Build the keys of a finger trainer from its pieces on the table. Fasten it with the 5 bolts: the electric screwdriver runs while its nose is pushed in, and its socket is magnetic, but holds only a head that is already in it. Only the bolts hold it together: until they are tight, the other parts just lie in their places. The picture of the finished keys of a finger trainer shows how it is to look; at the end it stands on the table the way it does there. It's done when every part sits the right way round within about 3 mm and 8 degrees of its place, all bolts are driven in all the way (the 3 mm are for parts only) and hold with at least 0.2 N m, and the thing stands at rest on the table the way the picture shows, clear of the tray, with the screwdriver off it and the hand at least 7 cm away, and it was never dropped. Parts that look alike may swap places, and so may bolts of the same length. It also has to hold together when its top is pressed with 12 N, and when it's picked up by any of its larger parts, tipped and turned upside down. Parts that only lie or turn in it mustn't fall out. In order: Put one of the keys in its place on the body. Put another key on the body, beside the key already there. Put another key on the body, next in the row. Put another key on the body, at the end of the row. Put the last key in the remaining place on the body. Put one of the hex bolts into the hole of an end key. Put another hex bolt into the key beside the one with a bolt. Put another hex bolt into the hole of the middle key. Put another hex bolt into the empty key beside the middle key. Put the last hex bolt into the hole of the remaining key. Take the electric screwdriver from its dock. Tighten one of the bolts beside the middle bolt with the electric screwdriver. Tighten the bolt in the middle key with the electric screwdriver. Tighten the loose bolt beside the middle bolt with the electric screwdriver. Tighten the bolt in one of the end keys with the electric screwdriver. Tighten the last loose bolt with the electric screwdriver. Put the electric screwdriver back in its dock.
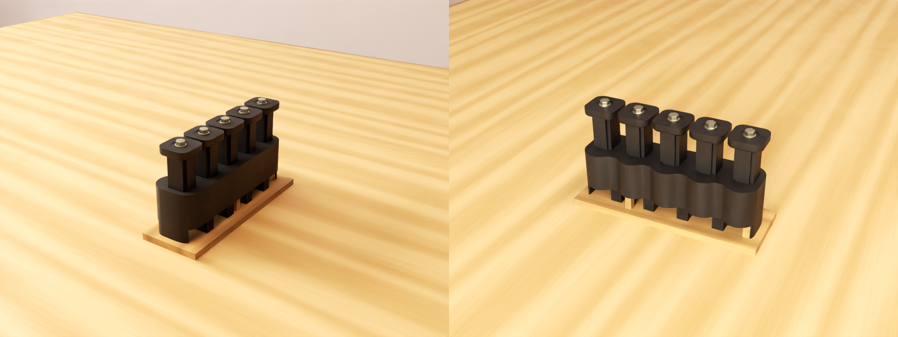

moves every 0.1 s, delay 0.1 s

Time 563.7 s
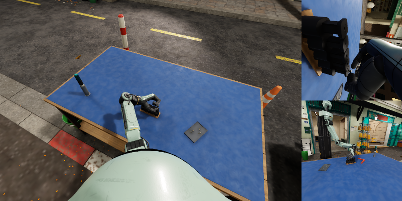C553 R511697382573558464544500590005t522539628i524574631m508552589r487548580e482653293

R500494500
R499492499
R499490499
R500489500t500502500i500499500
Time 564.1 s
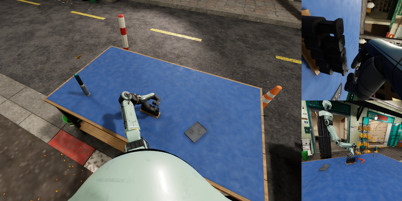C553 R511695382573558464544500590005t522539628i524574631m508552590r487548580e482653292

R504487499501502501500
R510485496504504502500t501504499i501497499m500500499r500500499
R518485492509508503500t501507497i501494497m500500496r500500497
R527487488514512505500t501509496i501492496r500500496
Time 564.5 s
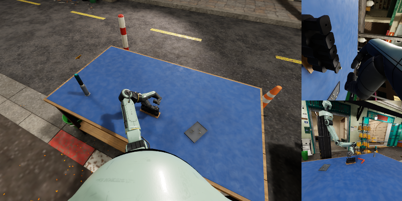C553 R513689381571560464547498588003t522541628i524573630m508552589r487548580e484654291

R533490485516515507500t501508497i501493497m500500496r500500496
R536493484518517507500t499495503i499503503m500500499r500500499
R537496483518517507500t499493504m500500503r500500504
R538498482518517507500m500499504
